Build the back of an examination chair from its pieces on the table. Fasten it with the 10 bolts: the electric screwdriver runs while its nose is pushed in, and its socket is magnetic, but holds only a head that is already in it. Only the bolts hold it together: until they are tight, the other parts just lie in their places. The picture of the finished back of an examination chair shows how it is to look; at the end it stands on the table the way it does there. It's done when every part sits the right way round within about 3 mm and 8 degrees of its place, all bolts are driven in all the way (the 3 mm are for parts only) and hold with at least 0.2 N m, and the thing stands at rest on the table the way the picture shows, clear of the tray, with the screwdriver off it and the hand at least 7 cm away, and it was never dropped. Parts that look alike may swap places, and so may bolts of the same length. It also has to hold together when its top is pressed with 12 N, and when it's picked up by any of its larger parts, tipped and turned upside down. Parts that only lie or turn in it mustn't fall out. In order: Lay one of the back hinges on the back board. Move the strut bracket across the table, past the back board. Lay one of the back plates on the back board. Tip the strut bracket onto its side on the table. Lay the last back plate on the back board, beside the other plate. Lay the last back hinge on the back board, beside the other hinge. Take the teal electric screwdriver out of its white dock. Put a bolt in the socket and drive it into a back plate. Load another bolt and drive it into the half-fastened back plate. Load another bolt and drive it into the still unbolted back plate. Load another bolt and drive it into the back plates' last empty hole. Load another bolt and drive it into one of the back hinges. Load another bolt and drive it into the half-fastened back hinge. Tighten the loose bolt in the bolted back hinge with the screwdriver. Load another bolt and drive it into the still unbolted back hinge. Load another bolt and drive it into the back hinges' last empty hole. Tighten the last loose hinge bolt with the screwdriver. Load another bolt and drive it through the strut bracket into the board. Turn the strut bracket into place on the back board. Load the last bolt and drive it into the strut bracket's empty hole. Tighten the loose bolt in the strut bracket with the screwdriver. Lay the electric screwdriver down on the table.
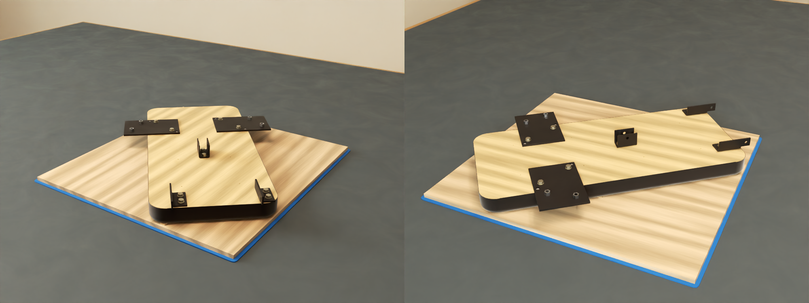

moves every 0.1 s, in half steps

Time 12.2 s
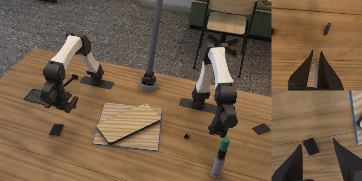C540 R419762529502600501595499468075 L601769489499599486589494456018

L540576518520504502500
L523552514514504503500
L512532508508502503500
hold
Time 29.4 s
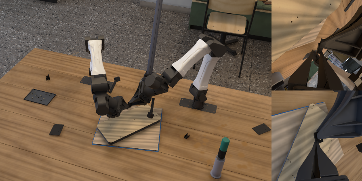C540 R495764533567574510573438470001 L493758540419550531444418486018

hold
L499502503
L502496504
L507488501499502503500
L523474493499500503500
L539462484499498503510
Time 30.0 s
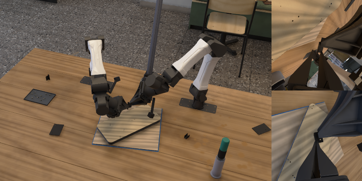C540 R495764533567574510573438470001 L495757539419550531444418486018

L548468470504488498500
L549480456511476495500
L556500442520462492500
R506494500497498497500 L565514432525448488500
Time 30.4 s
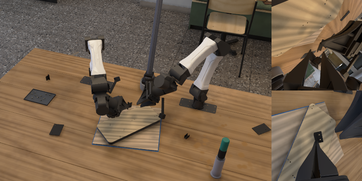C540 R495764533567574510573438470001 L505755531417552522444422471028

R508494503492492501500 L577526430531438485500
R510496509487482505500 L585534433536434488500
R516498517475468508500 L587536439539432489500
R522498521467456509500 L588536445539430490500
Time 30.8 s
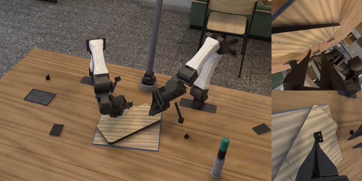C540 R496765535563577512577439483001 L520759517417556498459437434028

R525502529461444511500 L589532453538430493500
R525502531460438514500 L589532459539430495500
R523506530460434514500 L590534467539428499500
R524508527464432512500 L589536475539428501500
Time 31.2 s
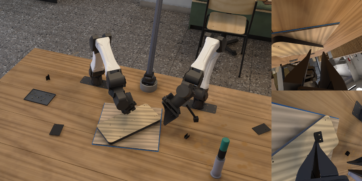C540 R501769542550585517580447529001 L537765508425561475496458409028

R523512525466432512500 L588536483538428502500
R522516523469430513500 L586532489538428504500
R521516520470428512500 L584532498537428506500
R522510517472428511500 L581534502535428507500
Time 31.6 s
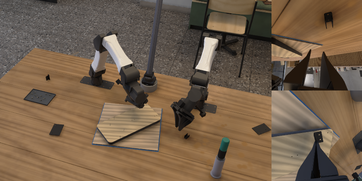C540 R506771547535592518558464573001 L553770504439567458541482411028

R524510516473428513500 L569532504531436507500
R526510517476428514500 L554526506525450507500
R528510515476426514500 L535518507517466504500
R529506514477426512500 L520512507512480502500
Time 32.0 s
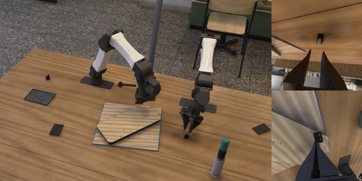C540 R511773550520597514517482597001 L563775504451572450569497428028

R532504515477426514500
R534504514477426514500
R536504515480428515500
R535504516484438513500
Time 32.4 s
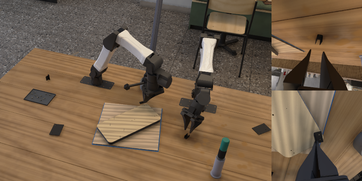C540 R518773553508600506469497595001 L564775504452572450571498430028

R531506511489454509500
R521510504491470506500
R510518503496482506500
R500526500
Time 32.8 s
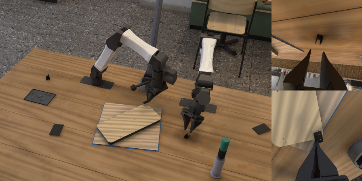C540 R522774555503600502448500585001 L564775504452572450571498430028

R496532502
R496534502
R497526499
R499518498
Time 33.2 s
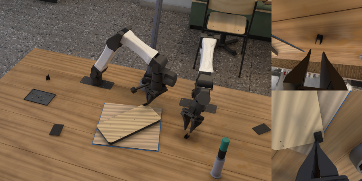C540 R522778555503600502448500585001 L564775504452572450571498430028

hold
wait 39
R502506499500496500500 L504506505502498499500
R504498500501492497500 L504508500
R507498501 L502514499502500499500
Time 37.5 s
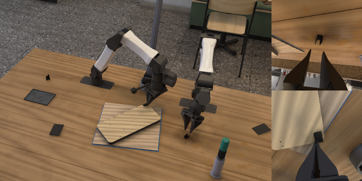C540 R522778555503600502446500584001 L564775504452572450571498430028

R505498502501496497500 L500522500502504499500
R504496500 L501530502
L501534502502504499500
L502532499502504499500
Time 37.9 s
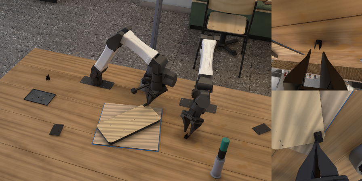C540 R522778555503600503445500584001 L564779504452573451570499429028

L501528497
L500522500501504502500
L499516503
L498510501
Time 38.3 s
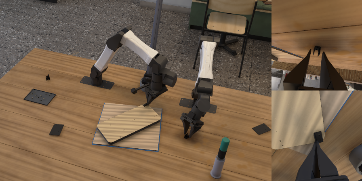C540 R522778555503600502445500584001 L564783503451573452569499428028

L498508501
hold
hold
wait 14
R505498502 L499506503500502500480
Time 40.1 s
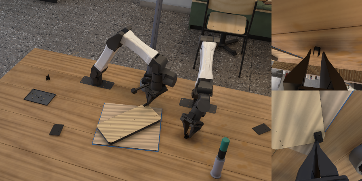C540 R522778555503600502445500584001 L564783503451573452569499427028

R503504501502498499500
R498512501502500504500
R499514503
R498516501504500505500
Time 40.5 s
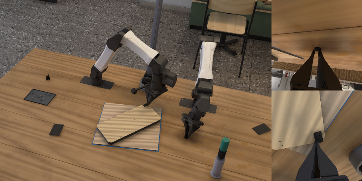C540 R522778555503600502445499584001 L564783504451573453569499427013

R499516503
hold
hold
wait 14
R501510502501500502514
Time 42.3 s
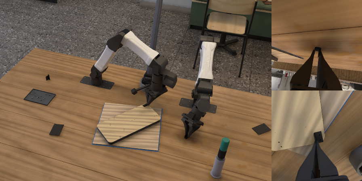C540 R522779555502600503445498584001 L564783504451573453569499427013

R501510502501500502508
hold
hold
R498510501
hold
hold
hold
L500504500
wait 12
R498508501
R499484498500500500500
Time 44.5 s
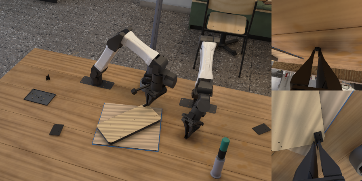C540 R522779555502600503445498584009 L564783504451573453569499427013

R501456497498500496540
R499442492498502494540
R493444483495508493540
R479456465494520491533
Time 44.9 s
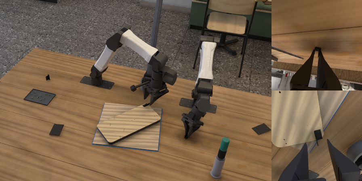C540 R520772554502600503448499586049 L564783504451573453569499427013

R464470448496532491500
R446478431496544491500
R435482425494552491500
R430482423494556490500
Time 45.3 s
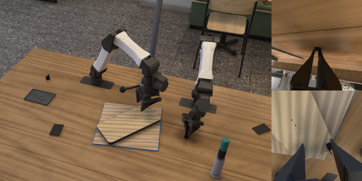C540 R508771540505600500477502597063 L564783504451573453569499427013

R424482425494556490500
R417484428494558490500
R411486435494558490500
R407490441494558491500
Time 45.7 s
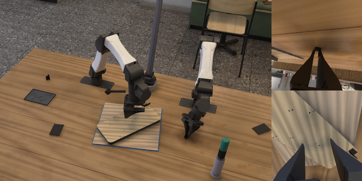C540 R491770527508599494515505599063 L564783504451573453569499427013

R403494447494558491500
R399500453497558493500
R396508458500558494500
R395514465501558493500
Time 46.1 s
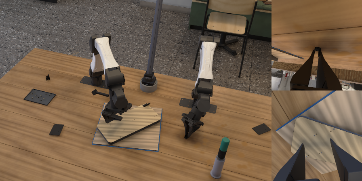C540 R470771517508599489552505585063 L564783503451573453569499427013

R395524469502558495500
R395528476503558497500
R390528480502558495500
R389526487502558495500
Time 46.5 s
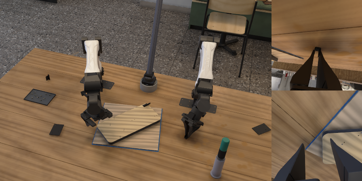C540 R448774513505599486581504559063 L564783504451573453569499427013

R386526495502558495500
R387528503502558495500
R386528506500558496500
R388532511500558494500
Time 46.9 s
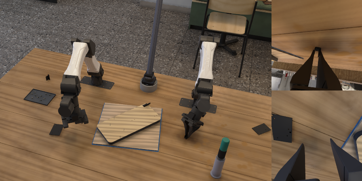C540 R425777513501599484597503524063 L564783503451573453569499427013

R388536517501558493500
R401536521502552495500
R420530522502544495500
R445520514500530496500
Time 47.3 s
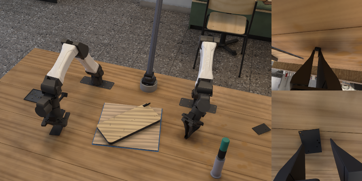C540 R407782517499599484600500491063 L564783504451573453569499427013

R468514507498518496500
R485510500
R495510498499504498500
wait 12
R502514499501502497500 L497488499
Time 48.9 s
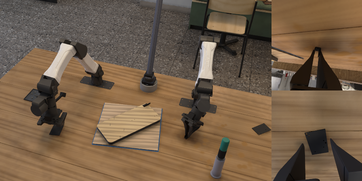C540 R404782518498599484599500486063 L564783503451573453569499427013

R503520503503502497500 L497466497498502501500
R503528503504500498500 L490452491498504501500
R501536502503500501500 L478446483498510501500
R498538501 L460450477498516501500
